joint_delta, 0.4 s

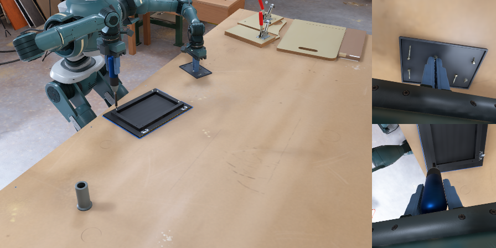R joints 130 65 -103 132 -62 97 -14, 301 -238 213, 0 -1 -100, 99 -17 0, 35. L joints 68 61 -76 114 -101 90 -68, 408 265 15, 0 0 -100, -87 50 0, 2. Torso joints 272. Base. Camera 1247 -1395 991, -39 72 -58, 88 48 2

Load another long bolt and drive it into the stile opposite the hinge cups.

R494502498505493496502465 L508501506502508510501498 B500500500
